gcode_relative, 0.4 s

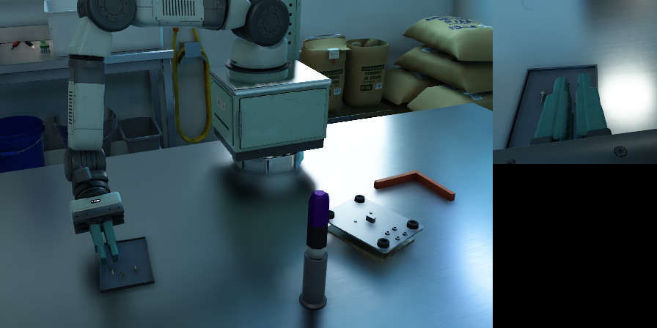R 351 -465 797, 90 6 -44, 7 -100 0, 11. Camera 1160 -483 1364, -84 30 -44, 34 94 -1

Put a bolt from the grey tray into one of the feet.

G91 G1 X2.7 Y1.9 Z-10.0 A0.0 B0.0 C0.0 S10.9
